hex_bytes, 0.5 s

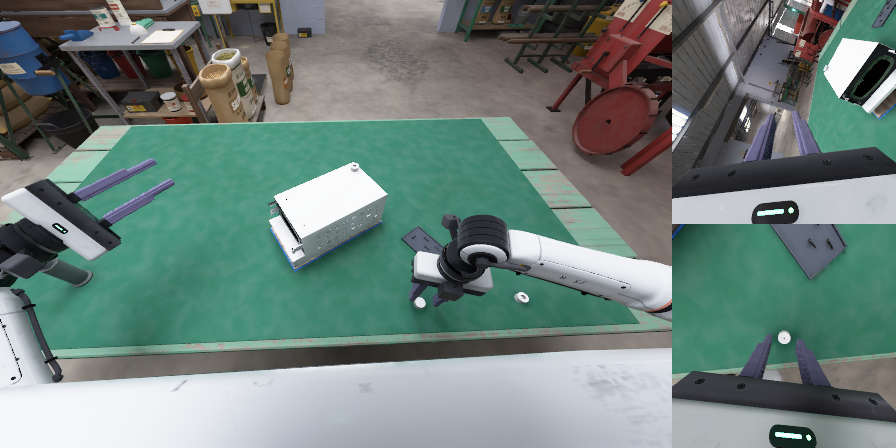R 213 538 171, 0 100 0, 98 0 -22, 44. L -337 288 323, 63 0 77, 36 89 -29, 32. Base. Camera 589, 0 81 58, 100 0 0

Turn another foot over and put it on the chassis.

802800971800800800A71800800800800800800BFD800800800
